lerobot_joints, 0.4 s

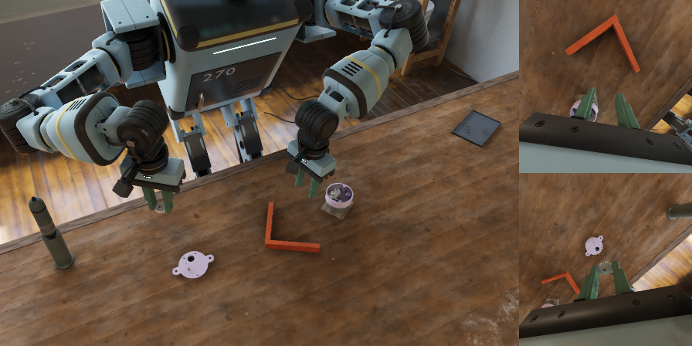R joints 114 60 -68 106 93 -108 -95, 483 -335 982, -1 1 -100, -62 -78 0, 24. L joints 136 12 -114 95 -74 68 1, 486 15 871, -1 -3 -100, -97 -26 1, 36. Torso joints 371. Base. Camera 1139 -439 1727, -62 31 -72, 44 90 1
{"right_j1.pos": 114.3, "right_j2.pos": 60.2, "right_j3.pos": -67.8, "right_j4.pos": 106.4, "right_j5.pos": 93.2, "right_j6.pos": -107.7, "right_j7.pos": -95.3, "right_grip.pos": 22, "left_j1.pos": 135.8, "left_j2.pos": 12.1, "left_j3.pos": -114.0, "left_j4.pos": 94.8, "left_j5.pos": -74.0, "left_j6.pos": 67.7, "left_j7.pos": 1.1, "left_grip.pos": 33, "t1.pos": 371.0, "forward.pos": 0.0, "left.pos": 0.0, "turn_left.pos": 0.0}

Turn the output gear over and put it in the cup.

{"right_j1.pos": 114.3, "right_j2.pos": 60.2, "right_j3.pos": -67.8, "right_j4.pos": 106.2, "right_j5.pos": 93.2, "right_j6.pos": -107.7, "right_j7.pos": -95.5, "right_grip.pos": 0, "left_j1.pos": 135.7, "left_j2.pos": 11.9, "left_j3.pos": -114.0, "left_j4.pos": 94.5, "left_j5.pos": -74.0, "left_j6.pos": 67.7, "left_j7.pos": 0.9, "left_grip.pos": 33, "t1.pos": 371.0, "forward.pos": -0.9, "left.pos": 53.1, "turn_left.pos": 0.1}
